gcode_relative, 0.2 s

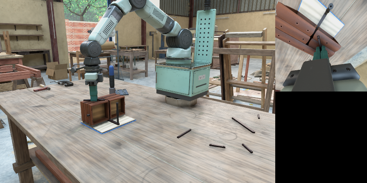R 549 -110 121, 0 1 -100, 68 73 1, 6. Camera 1030 668 389, -68 -69 -26, -71 70 -1

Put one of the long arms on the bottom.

G91 G1 X0.0 Y0.0 Z0.0 A-0.1 B-0.2 C0.0 S21.1
